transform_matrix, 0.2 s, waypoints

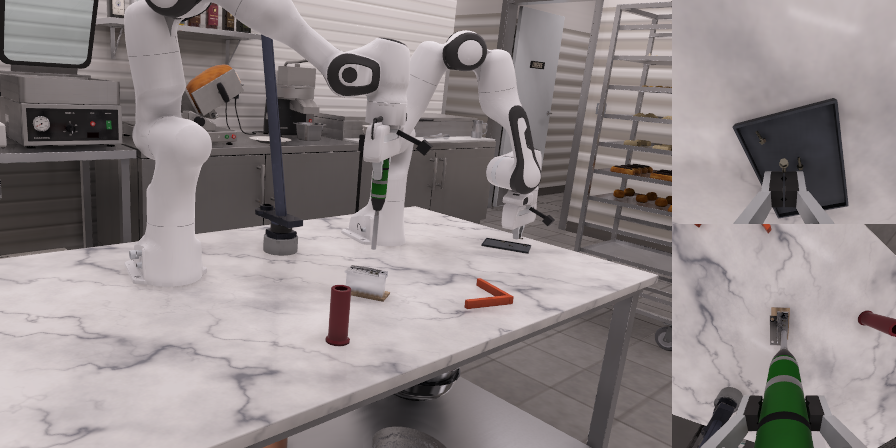R 406 -14 1059, 0 0 -100, 53 -85 0, 35. L 319 712 802, 2 -1 -100, 21 -98 1, 2. Camera 1328 -910 1257, -74 62 -25, 63 77 6
right matrix: 0.846 0.533 -0.004 0.406 0.533 -0.846 0.000 -0.014 -0.004 -0.002 -1.000 1.059; gripper: 0.035
left matrix: 0.978 0.206 0.015 0.319 0.206 -0.978 -0.007 0.712 0.013 0.010 -1.000 0.802; gripper: 0.002

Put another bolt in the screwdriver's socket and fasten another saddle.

right matrix: 0.846 0.533 -0.004 0.406 0.533 -0.846 0.001 -0.014 -0.003 -0.002 -1.000 1.060; gripper: 0.000
left matrix: 0.992 0.108 0.070 0.334 0.113 -0.992 -0.064 0.682 0.063 0.071 -0.995 0.819; gripper: 0.000
